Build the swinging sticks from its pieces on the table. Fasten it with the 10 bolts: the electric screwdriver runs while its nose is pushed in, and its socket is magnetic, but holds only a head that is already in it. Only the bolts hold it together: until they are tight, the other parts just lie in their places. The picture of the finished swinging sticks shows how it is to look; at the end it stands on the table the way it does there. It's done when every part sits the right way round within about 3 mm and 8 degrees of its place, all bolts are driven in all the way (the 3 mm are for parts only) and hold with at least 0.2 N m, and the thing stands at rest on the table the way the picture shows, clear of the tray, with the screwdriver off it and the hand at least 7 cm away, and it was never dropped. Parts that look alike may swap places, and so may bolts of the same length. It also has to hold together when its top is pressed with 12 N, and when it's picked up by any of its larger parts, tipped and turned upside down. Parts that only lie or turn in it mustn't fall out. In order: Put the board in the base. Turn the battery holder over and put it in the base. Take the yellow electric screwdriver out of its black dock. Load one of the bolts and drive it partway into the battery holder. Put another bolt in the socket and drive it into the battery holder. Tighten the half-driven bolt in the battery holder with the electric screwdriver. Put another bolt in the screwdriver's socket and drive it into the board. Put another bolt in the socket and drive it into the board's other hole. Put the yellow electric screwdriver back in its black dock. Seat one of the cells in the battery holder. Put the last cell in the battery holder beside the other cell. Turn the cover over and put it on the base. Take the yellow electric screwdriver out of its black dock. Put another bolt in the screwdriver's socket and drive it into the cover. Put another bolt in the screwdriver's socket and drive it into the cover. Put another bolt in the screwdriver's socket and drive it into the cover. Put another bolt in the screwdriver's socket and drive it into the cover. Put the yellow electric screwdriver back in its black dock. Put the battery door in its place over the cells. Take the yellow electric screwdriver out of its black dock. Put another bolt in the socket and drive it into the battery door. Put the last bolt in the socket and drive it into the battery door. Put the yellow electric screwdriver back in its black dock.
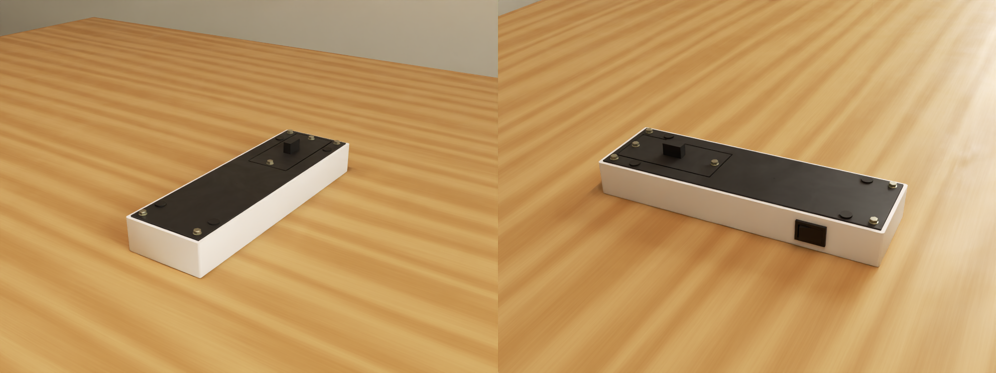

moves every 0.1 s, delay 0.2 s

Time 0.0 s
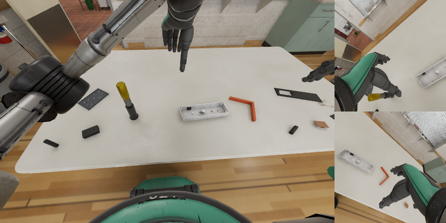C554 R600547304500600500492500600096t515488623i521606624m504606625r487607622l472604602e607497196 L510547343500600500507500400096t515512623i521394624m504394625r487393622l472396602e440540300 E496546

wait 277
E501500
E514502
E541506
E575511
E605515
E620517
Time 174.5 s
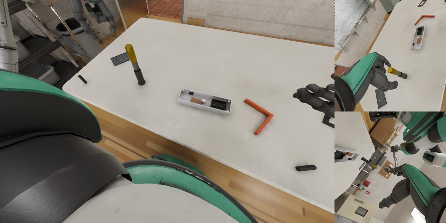C560 R582554295458506590410504457096t515488623i521602625m504606626r487606622l472603603e595580195 L440545353500600500410500457033t515487624i515420625m506457574r490459566l479461559e389554293 E526554

B500565499
B500566499
B500567500
B500567500
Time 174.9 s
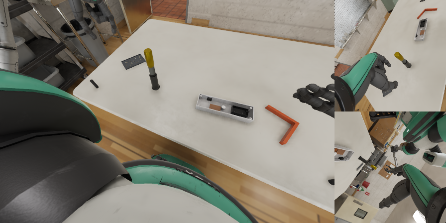C561 R584553294458507591409504458096t515488623i521602625m504606626r487606622l472603603e593580194 L442544353500600500409500458033t515487624i515420625m506457574r490459566l479461559e388553294 E526554

B500568500
B500568500
B500568500
B500567500
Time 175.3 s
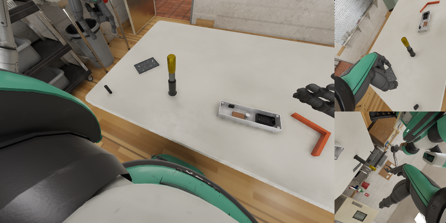C562 R583559292459507591409504459096t515488623i521602625m504606626r487606622l472603603e595585191 L442549353500600500409500459033t515487624i515420625m506457574r490459566l479461559e390558293 E526554

B499565500
B499563500
B500561499
B500559500
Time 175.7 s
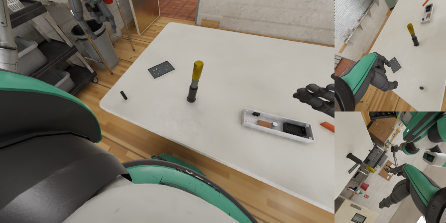C561 R587555294458507591409504458096t515488623i521602625m504606626r487606622l472603603e596581194 L445546353500600500409500458033t515487624i515420625m506457574r490459566l479461559e391555294 E526554

B500555500
B500552500
B500548500
B500545500
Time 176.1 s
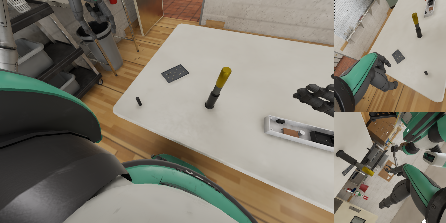C561 R581553294458507591409504458096t515488623i521602625m504606626r487606622l472603603e593579193 L439543354501600500409500458033t515487624i515420625m506457574r490459566l479461559e388552293 E526554

B500540500
B500536500
B500530500
B500526500
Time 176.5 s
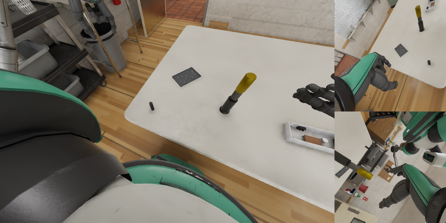C561 R587556296459507591409504458096t515488623i521602625m504606626r487606622l472603603e599582194 L445547355501600500409500458033t515487624i515420625m506457574r490459566l479461559e394556295 E526554

B500520500
B500515500
B500510500
hold
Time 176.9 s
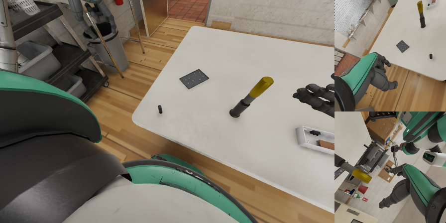C561 R585553292458507590410504457096t515488623i521602625m504606626r487606622l472603603e598579191 L442544350501600500410500457033t515487624i515420625m506457574r490459566l479461559e391553289 E526554

hold
hold
hold
hold
